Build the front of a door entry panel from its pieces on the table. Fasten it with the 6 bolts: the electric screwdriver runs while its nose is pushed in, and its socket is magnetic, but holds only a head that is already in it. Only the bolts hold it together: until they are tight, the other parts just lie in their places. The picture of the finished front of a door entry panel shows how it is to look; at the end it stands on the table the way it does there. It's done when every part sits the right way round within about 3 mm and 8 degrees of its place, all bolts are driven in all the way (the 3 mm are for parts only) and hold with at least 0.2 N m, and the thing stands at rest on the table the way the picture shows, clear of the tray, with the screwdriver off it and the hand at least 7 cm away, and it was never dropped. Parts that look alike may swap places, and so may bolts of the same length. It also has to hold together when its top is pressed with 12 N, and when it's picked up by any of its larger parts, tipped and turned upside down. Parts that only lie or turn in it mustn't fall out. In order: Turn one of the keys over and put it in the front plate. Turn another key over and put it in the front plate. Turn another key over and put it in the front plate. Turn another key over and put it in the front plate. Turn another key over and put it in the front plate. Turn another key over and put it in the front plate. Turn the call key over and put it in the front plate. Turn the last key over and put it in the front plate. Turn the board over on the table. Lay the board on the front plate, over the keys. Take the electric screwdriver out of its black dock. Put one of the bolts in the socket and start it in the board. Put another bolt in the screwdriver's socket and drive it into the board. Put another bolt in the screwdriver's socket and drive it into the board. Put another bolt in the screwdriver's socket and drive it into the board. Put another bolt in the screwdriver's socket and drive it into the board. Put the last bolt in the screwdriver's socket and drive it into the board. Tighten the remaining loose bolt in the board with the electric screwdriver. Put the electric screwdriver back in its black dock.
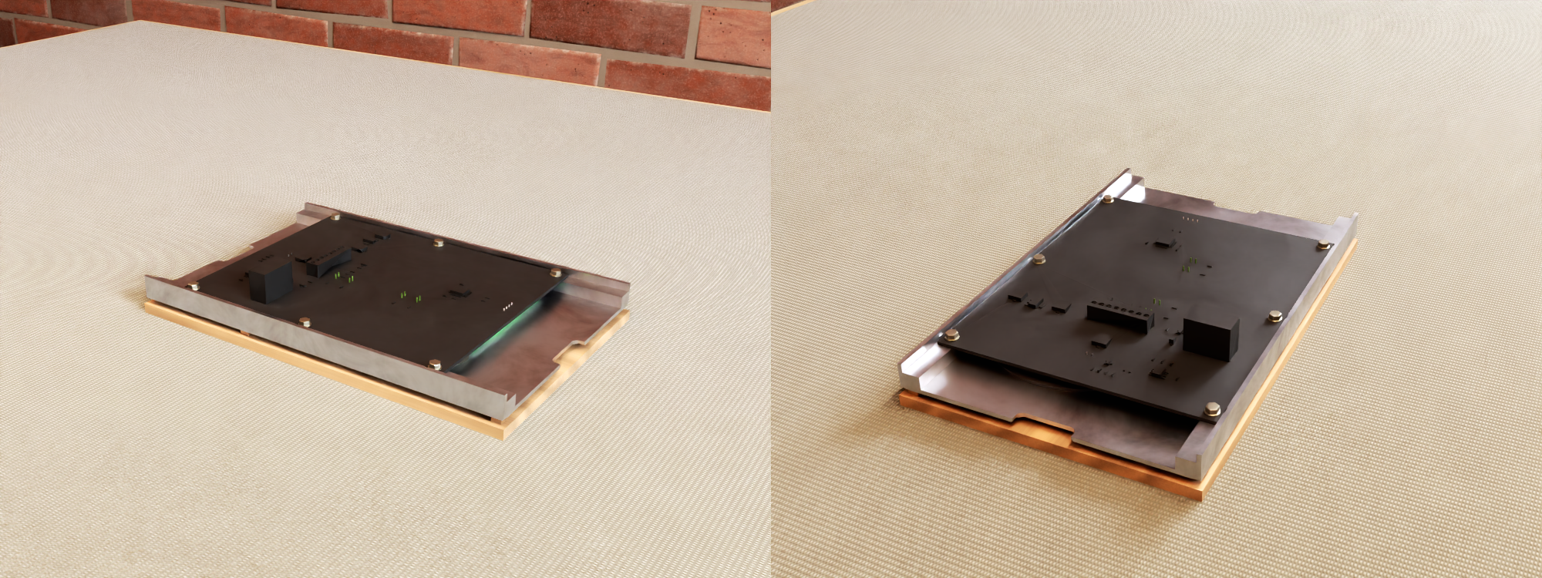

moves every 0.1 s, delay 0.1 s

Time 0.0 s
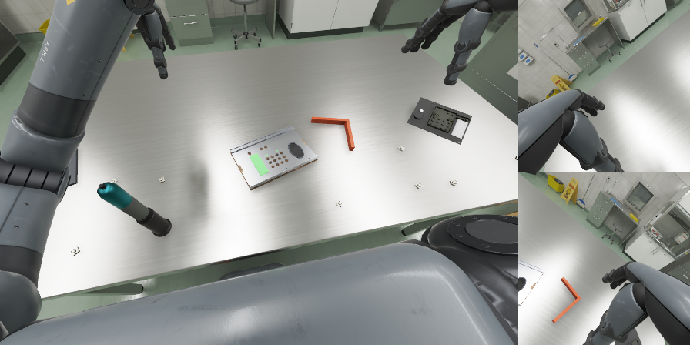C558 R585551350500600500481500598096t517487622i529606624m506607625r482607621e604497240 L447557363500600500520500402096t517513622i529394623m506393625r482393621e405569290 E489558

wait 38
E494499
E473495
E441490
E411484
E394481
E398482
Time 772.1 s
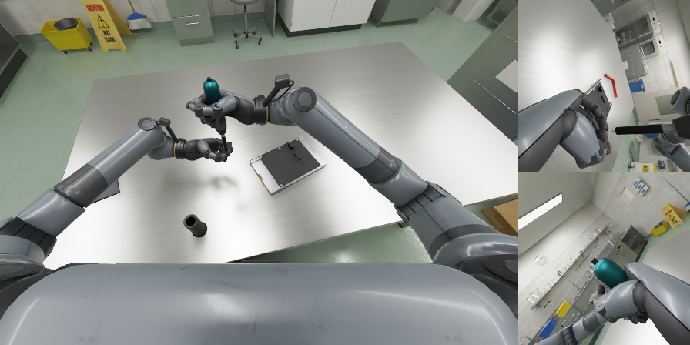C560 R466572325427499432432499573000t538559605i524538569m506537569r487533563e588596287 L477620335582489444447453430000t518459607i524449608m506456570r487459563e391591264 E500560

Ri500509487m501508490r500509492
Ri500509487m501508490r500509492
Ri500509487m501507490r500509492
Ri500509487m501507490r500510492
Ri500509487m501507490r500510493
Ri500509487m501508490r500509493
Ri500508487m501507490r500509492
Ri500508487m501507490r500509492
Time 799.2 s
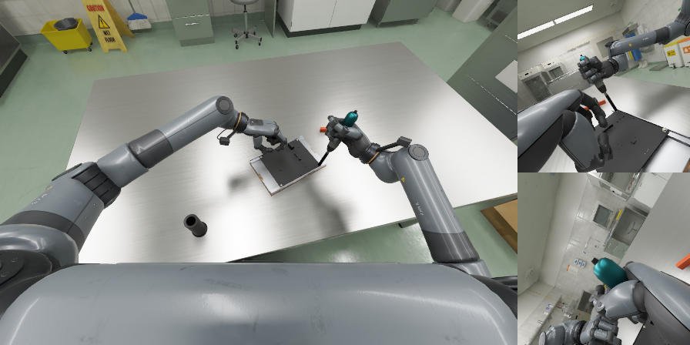C560 R549604353403475506502518598000t538559605i524538569m506537569r487533563e600606236 L508632349537591481407536492001t518466607i525441609m506456575r487460567e410586293 E500560

R508500504497500505500i500509488m502508490r500509492 L450497487508520511500
R504496502i500509488m502508490r500509492 L448497488508519511500
R502491500i500509488m502508490r501509492e506496500 L448497487506519510500e479480495
R499484498501500499500i500509487m502508490r501509492 L448498487505519510500
R493479495502500495500i500509487m502508490r501509492 L448499489505519510500
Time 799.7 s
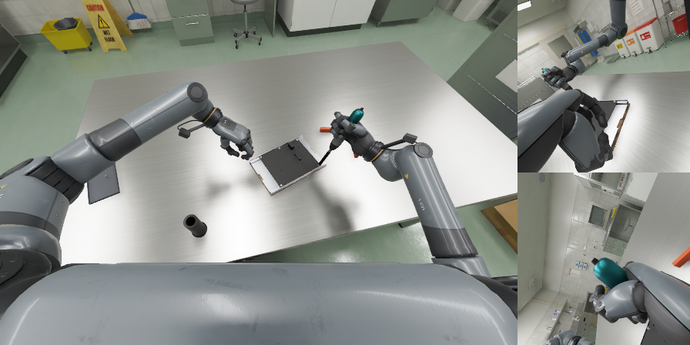C560 R552601354405470507501521598000t538559605i524538569m506537569r487533563e602605237 L480631342512598486406516530001t518466607i525441609m506456575r487460567e398577289 E500560

R491479495503500494500i500509487m502508490r501509492 L448500490505519509500
R494485497i500509487m502508490r501509492 L447500490504519509500
R498491498502500499500i500509488m502508490r501509492 L446500491503518508500
R499493498502499498500i500509488m502508490r501509492 L446501492503517508500e486483491
R499492497502498497500i500509487m502508490r501509492 L446501493502517508500
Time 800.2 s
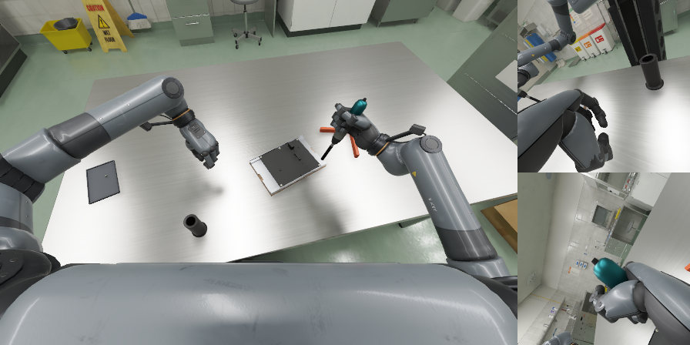C560 R549594352403475506502517599000t538559605i524538569m506537569r487533563e605602236 L451631336493600494420498560001t518466607i525441609m506456575r487460567e389569283 E500560

R498491496502497497500i500509487m502508490r501509492 L445501494502517507500
R497492496503497497500i500509487m502508491r501509492 L445503494501517506500
R496491496503498497500i500509487m502508491r501509492 L446503494500517506500
R496491496503498497500i500509487m502507490r501509492 L447503496500517505500
R496491495503497496500i500509487m502507490r501509492 L447503497500517504500
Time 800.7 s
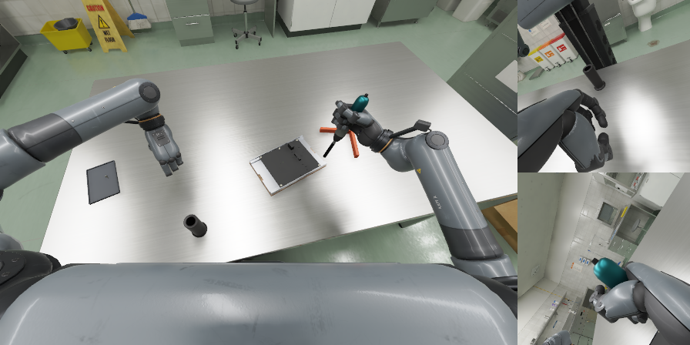C560 R548590350402479501498513599000t538559605i524538569m506537569r487533563e606601236 L421632333481598501443489582001t518466607i525441609m506456575r487460567e383563277 E500560

R496490494503496496500i500509487m502507490r501509492 L447505498499517503500
R496489495503497496500i500509487m502507490r501509492 L447506497499516503500
R496490495503497496500i500509487m502507490r501509492 L446506498499516502500
R495490494503497497500i500509488m502507490r501509492 L444507500498516500500e496492495
R495490495503497497500i500509488m502507490r501509492 L447508501498516499500
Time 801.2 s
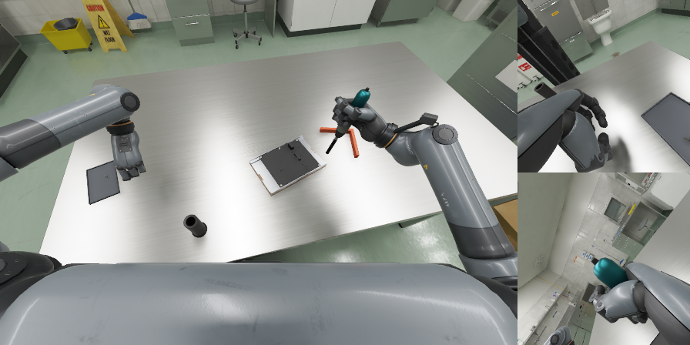C560 R546585347401486494493507599000t538559605i524538569m506537569r487533563e609599237 L392635332479598505471488595001t518466607i525441609m506456575r487460567e380559273 E500560

R496491496502497497500i500509487m502507490r501509492 L454508503498514499500
R496492496502497497500i500509487m502507490r501509492 L464508504499511499500
R496493496502498497500i500509487m502508490r501509492e505494502 L473508504499507499500
R496492496502498498500i500509487m502508490r501509492 L481509503500504500500
R497492496502498498500i500509488m502507490r501509492 L487509502
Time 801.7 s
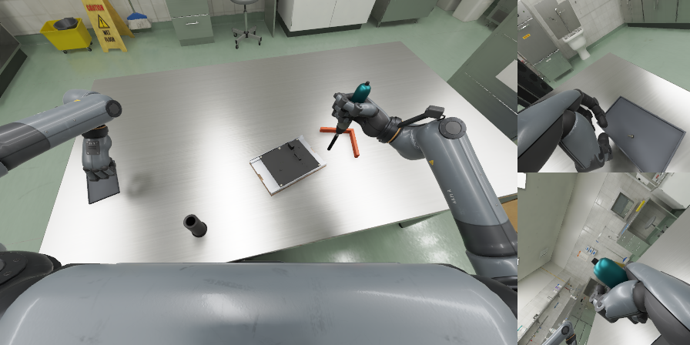C560 R543581345401491489488504599000t538559605i524538569m506537569r487533563e611597238 L372640334483598506490492599001t518466607i525441609m506456575r487460567e381560274 E500560

R497493496501498498500i500509488m502507490r501509492 L491508501
R497493496501498498500i500509487m502507490r501509492
R498494497502498498500i500509487m502508490r501509492
R498494497502498498500i500509487m502508490r501509492
R498494498501498498500i500509487m502507490r501509492
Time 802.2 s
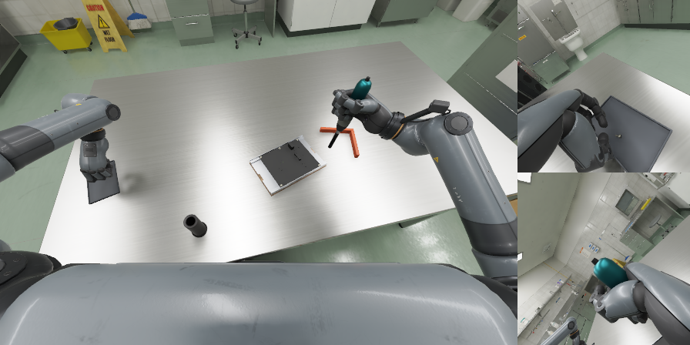C560 R542577343401494484484501599000t538559605i524538569m506537569r487533563e612595239 L369642334482598507491491599001t518466607i525441609m506456575r487460567e381561274 E500560

R497494498501498498500i500509487m502507490r501509492
R497495498i500509487m502507490r501509492
R498495498501499498500i500509488m502508490r501509492
R498495498501499498500i500509488m502508490r501509492
R498495498501498498500i500509487m502507490r501509492
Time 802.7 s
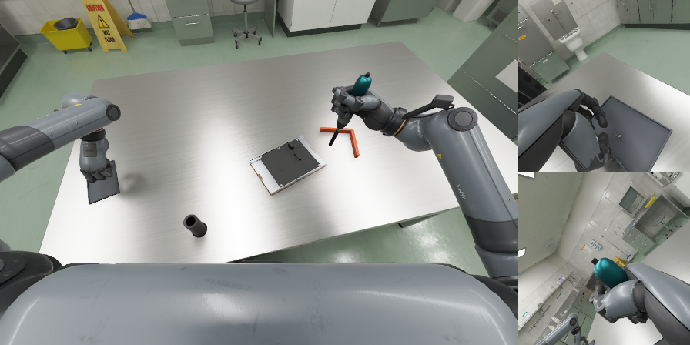C560 R541575342402496482482500598000t538559605i524538569m506537569r487533563e613594240 L369642334482598507491491599001t518466607i525441609m506456575r487460567e381561274 E500560

R498496498i500509487m502507490r501509492
R499496498501499499500i500509487m502507490r501509492
R499497498501499499500i500509487m502508490r501509492
R498497499501499499500i500509487m502508490r501509492
R498497499501498499500i500509487m502507490r501509492
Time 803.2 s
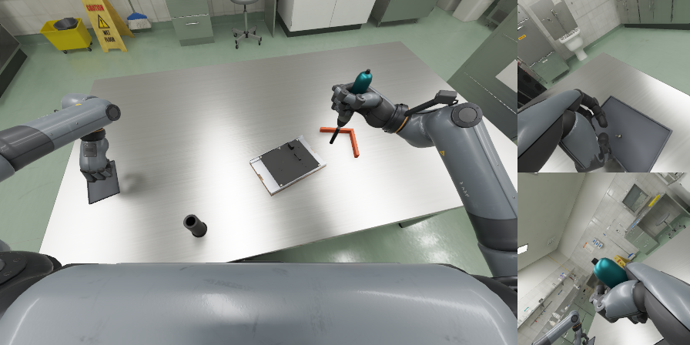C560 R540573341402498480480499598000t538559605i524538569m506537569r487533563e613594241 L369642334482598507491491599001t518466607i525441609m506456575r487460567e381561274 E500560

R499497499i500509488m502507490r501509492
R500498499500499498500i500509488m502508490r501509492
Ri500509487m502508490r501509492
Ri500509487m502507490r501509492 L500500499
Ri500509487m502507490r501509492
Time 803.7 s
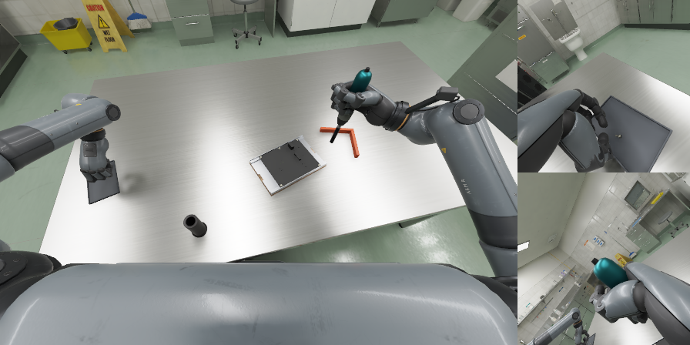C560 R540573341403499478478499597000t538559605i524538569m506537569r487533563e613593242 L369642334482598507491491599001t518466607i525441609m506456575r487460567e381561274 E500560

Ri500509487m502508490r501509492
Ri500509487m502508490r501509492
Ri500509487m502507490r501509492
Ri500509488m502507490r501509492
Ri500509488m502508490r501509492
Ri500509487m502508490r501509492
Ri500509487m502507490r501509492
Ri500509487m502507490r501509492
Ri500509487m502508490r501509492
Ri500509487m502508490r501509492
Ri500509487m502508490r501509492
Ri500509488m502507490r501509492
Ri500509488m502507490r501509492
Ri500509487m502508490r501509492
Ri500509487m502508490r501509492
Ri500509487m502507490r501509492
Ri500509487m502507490r501509492
Ri500509487m502508490r501509492
Ri500509487m502508490r501509492
Ri500509488m502508490r501509492
Ri500509488m502507490r501509492
Ri500509487m502507490r501509492
Ri500509487m502508490r501509492
Ri500509487m502508490r501509492
Ri500509487m502508490r501509492
Ri500509487m502507490r501509492
Ri500509487m502507490r501509492
Ri500509488m502508490r501509492
Ri500509488m502508490r501509492
Ri500509487m502507490r501509492
Ri500509487m502507490r501509492
Ri500509487m502508490r501509492
Ri500509487m502508490r501509492
Ri500509487m502508490r501509492
Ri500509487m502507490r501509492
Ri500509487m502507490r501509492
Ri500509488m502508490r501509492
Ri500509488m502508490r501509492
Ri500509487m502508490r501509492
Ri500509487m502507490r501509492
Ri500509487m502507490r501509492
Ri500509487m502508490r501509492
Ri500509487m502508490r501509492
Ri500509487m502508490r501509492
Ri500509488m502507490r501509492
Ri500509488m502507490r501509492
Ri500509487m502508490r501509492
Ri500509487m502508490r501509492
Ri500509487m502508490r501509492
Ri500509487m502507490r501509492 L498504500
Ri500509487m502507490r501509492 L495510500
Ri500509487m502508490r501509492 L493514500
R499499500i500509488m502508490r501509492 L493514500
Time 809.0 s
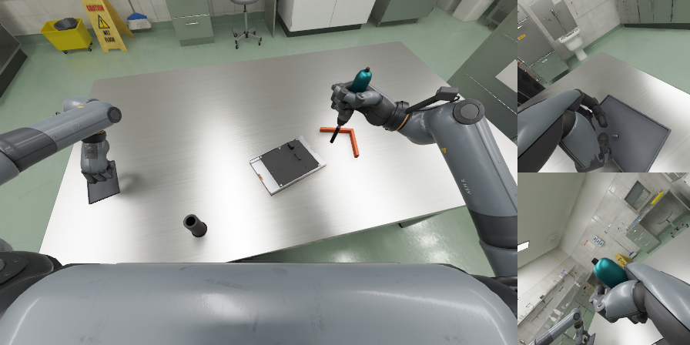C560 R540573341403499478478499597000t538559605i524538569m506537569r487533563e613593242 L367646334482598507491492599001t518466607i525441609m506456575r487460567e382563275 E500560

Ri500509488m502508490r501509492 L496512499500500500500
Ri500509487m502507490r501509492 L498510499
Ri500509487m502507490r501509492 L499508499
Ri500509487m502508490r501509492 L499506500
Ri500509487m502508490r501509492 L500504500
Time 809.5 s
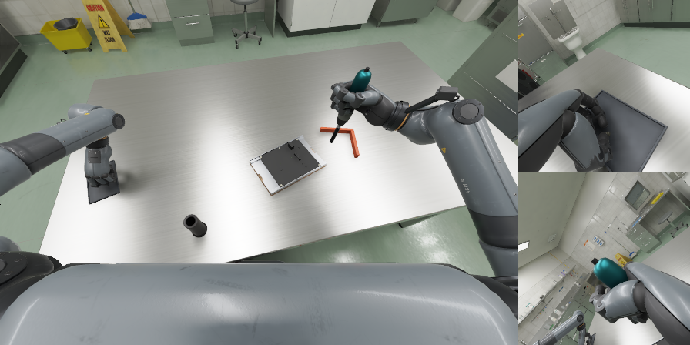C560 R539573341403499478478499597000t538559605i524538569m506537569r487533563e613593242 L366651334482598507491492599001t518466607i525441609m506456575r487460567e383566276 E500560

Ri500509487m502508490r501509492
Ri500509487m502507490r501509492
Ri500509487m502507490r501509492
Ri500509488m502508490r501509492
Ri500509488m502508490r501509492
Ri500509487m502508490r501509492
Ri500509487m502507490r501509492 L500501499
Ri500509487m502507490r501509492 L500502499
Ri500509487m502508490r501509492 L500502500
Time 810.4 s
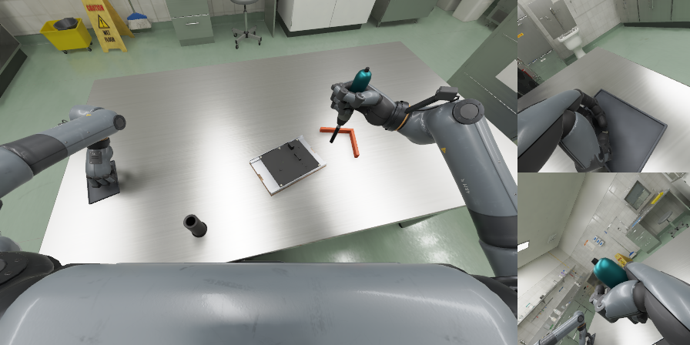C560 R539573341403499478478499597000t538559605i524538569m506537569r487533563e613593242 L366652334482598507491492599001t518466607i525442609m506456575r487460567e384566276 E500560

Ri500509487m502508490r501509492 L500502500
Ri500509487m502508490r501509492
Ri500509488m502507490r501509492
Ri500509488m502507490r501509492
Ri500509487m502508490r501509492
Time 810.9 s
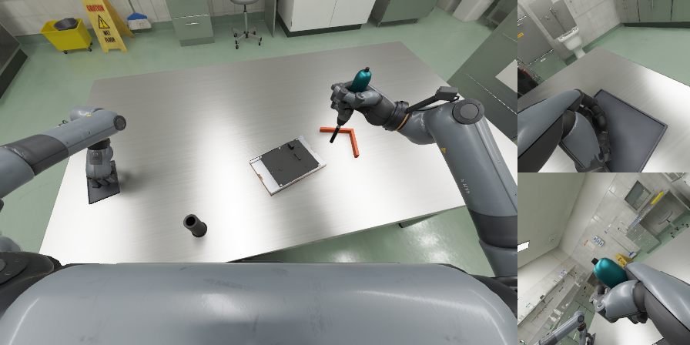C560 R539573341403499478478499597000t538559605i524538569m506537569r487533563e613593242 L366652334482598507491492599001t518466607i525442608m506456575r487460567e384567276 E500560

Ri500509487m502508490r501509492 Lt500499500i500501500
Ri500509487m502508490r501509492 Li500501501
Ri500509487m502507490r501509492
Ri500509487m502507490r501509492 Lt500497499i500501499m500500499r500500499
Ri500509487m502508490r501509492 Lt500495498i500503498m500500497r500500497
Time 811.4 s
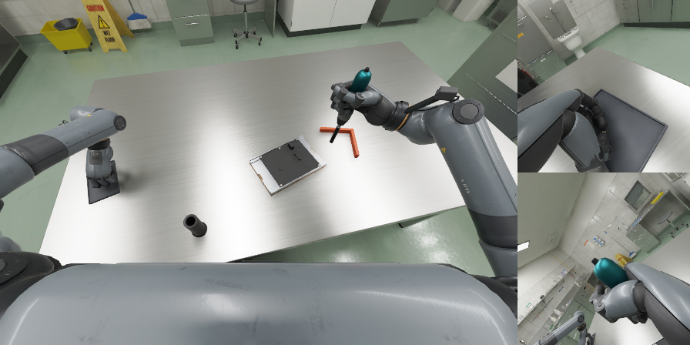C560 R539573341403499478478499597000t538559605i524538569m506537569r487533563e613593242 L366652334482598507491492599000t518465607i525443609m506456575r487460567e384567276 E500560

Ri500509488m502508490r501509492
Ri500509488m502508490r501509492 Lm500500497r500500497
Ri500509487m502507490r501509492 Lm500500497r500500497
Ri500509487m502507490r501509492 Lt500499500m500500497r500500497
Ri500509487m502508490r501509492 Li500501500m500500497r500500497
